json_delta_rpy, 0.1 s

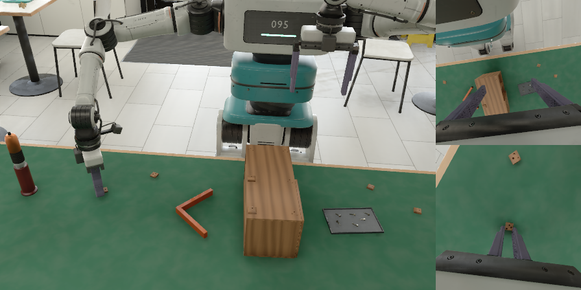R 410 -512 12, 0 0 -100, 87 49 0, 20. L 283 115 332, 0 0 -100, 0 100 0, 128. Base. Camera 1275 -68 813, -82 -8 -57, -10 99 1

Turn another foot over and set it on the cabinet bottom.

{"right": {"position": {"x": 1.0, "y": 0.1, "z": 3.0}, "grip": 0.08}, "left": {"position": {"x": 2.3, "y": -0.6, "z": -2.0}, "rotation": {"roll": -1.1, "pitch": 0.9, "yaw": 1.0}}}
